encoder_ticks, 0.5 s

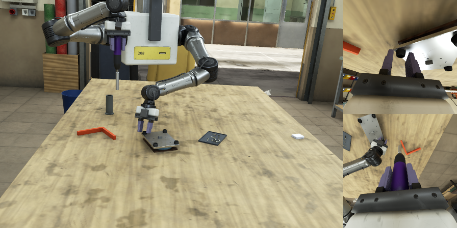R joints 94 54 -67 105 -80 115 -124, 480 -300 423, 0 1 -100, -4 -100 -1, 32. L joints 72 -4 -103 79 58 -63 52, 482 -169 49, 26 -22 -94, 65 76 0, 31. Torso joints 328. Base. Camera 1943 -690 633, -87 39 -31, 39 92 6
3116,2660,1290,3243,1136,3353,635,32,2862,2006,877,2946,2703,1335,2642,31,328,0,0,2048

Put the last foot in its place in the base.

3117,2660,1290,3242,1136,3354,634,0,2893,2014,903,2982,2725,1300,2646,31,328,0,0,2048
